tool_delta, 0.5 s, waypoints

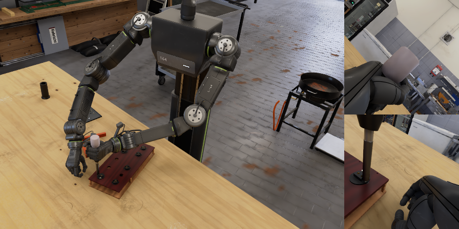R -299 1006 960, 36 93 -10, -26 0 -97, 2, tips 14 29 90, 15 51 92, 5 36 62, -9 34 55, -18 33 50. L -285 830 936, -100 -8 0, 0 10 99, 0, tips 29 -53 86, 17 -30 59, 5 -29 59, -8 -25 56, -18 -24 54. Base. Camera 1787, 4 57 82, 100 -8 0

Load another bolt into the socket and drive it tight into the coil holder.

R500500500500500500501t500500500i500500500m500500500r500500500l501500499 L494500501500500500500t499498499i501490488m500492489r499491488l499492484 B500500500
